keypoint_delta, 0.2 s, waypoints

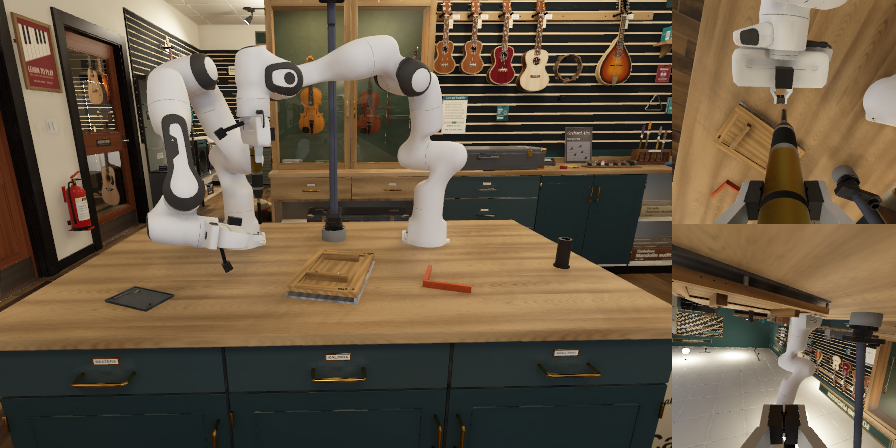R -241 327 1064, 91 22 35, -39 11 92, 2. L -225 97 1080, -1 100 0, -42 0 91, 31. Camera 463, 0 26 97, 100 1 0

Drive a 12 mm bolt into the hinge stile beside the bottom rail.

R507502504501491503505487495 L500499500513500472487500528
